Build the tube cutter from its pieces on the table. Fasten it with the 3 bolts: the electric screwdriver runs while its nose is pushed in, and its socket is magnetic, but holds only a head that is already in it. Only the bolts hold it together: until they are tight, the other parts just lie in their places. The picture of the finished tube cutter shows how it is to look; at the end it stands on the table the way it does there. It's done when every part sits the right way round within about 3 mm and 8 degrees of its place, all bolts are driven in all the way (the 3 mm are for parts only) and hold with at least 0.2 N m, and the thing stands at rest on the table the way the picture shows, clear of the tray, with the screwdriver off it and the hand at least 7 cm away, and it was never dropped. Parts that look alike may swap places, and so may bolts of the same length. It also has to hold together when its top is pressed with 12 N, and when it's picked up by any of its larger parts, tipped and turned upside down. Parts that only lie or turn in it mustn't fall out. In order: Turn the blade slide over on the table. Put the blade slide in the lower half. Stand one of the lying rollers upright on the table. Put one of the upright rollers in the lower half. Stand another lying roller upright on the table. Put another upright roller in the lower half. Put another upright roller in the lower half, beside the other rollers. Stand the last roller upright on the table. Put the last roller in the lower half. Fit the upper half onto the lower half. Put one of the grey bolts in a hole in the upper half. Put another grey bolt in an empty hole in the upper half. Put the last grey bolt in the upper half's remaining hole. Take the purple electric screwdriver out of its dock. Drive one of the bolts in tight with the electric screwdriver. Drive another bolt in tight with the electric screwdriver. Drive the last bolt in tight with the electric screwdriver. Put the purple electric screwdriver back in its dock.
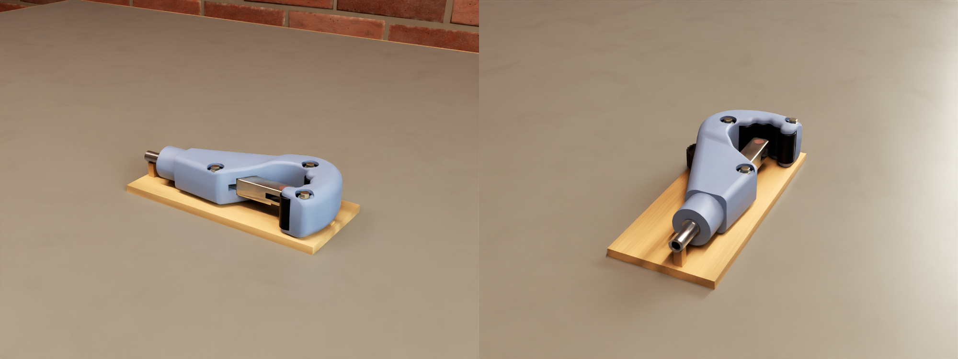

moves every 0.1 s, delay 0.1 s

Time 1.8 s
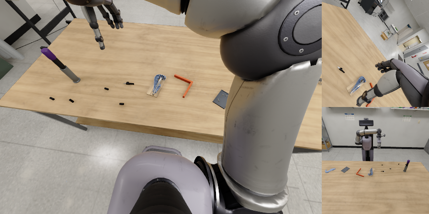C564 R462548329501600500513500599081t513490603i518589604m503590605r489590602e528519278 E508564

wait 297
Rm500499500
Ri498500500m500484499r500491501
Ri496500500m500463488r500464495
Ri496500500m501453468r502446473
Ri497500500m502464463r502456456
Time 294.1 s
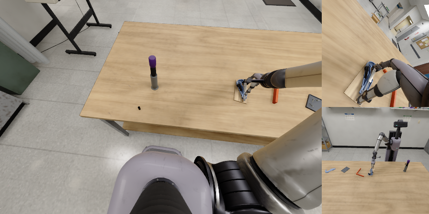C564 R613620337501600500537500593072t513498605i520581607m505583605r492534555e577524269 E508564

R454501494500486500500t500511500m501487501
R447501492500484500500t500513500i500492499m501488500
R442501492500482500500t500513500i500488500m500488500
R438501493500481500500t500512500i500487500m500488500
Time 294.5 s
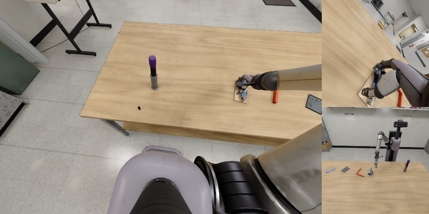C564 R596621334501600500520499598042t513513605i520569605m506567605r492534555e579522263 E508564

R438501493500480500500t500503500i500488500m500495500
R439500494500481500500t500503500i500495500m500495500
R438501493500481500500t500500499m500499500
R437502493500481500500t500507499i500498500m500496499
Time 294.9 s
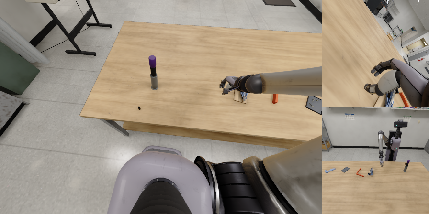C564 R575621332501600501497499600028t513519604i520560605m505560605r492534555e580521261 E508564

R437503492500481501500t501516496i499493498m500492497r500500498
R440503492500481501500t502522493i499489497m499488496
R440502491500481501500t502516495m499491498r500500497
R438501492500481500500t499489503i501504501m500505502r500500502
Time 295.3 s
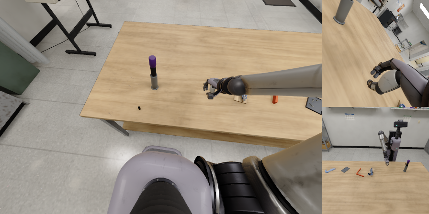C564 R556622330501600501476499597003t514536600i519551603m505550602r492534554e578521263 E508564

R437501492500481500500m501509503e489502517
R438502493500481500500i501507502
R438503493499481501500
R437502493500481501500
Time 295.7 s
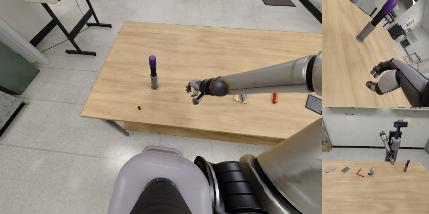C564 R532623327501600501452500588023t512522604i520557605m506558605r492534556e573522270 E508564

R436501492500481501500
R438501492500481500500
R438502491500481500500
R437503491500481500500
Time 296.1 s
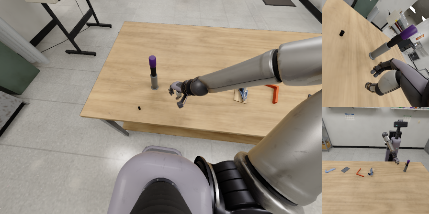C564 R510624324501600501433500574024t512521604i520557605m506558605r492534556e562522278 E508564

R438503492500481501500
R440503492500481501500
R440502493500481501500
R441502493500482500500
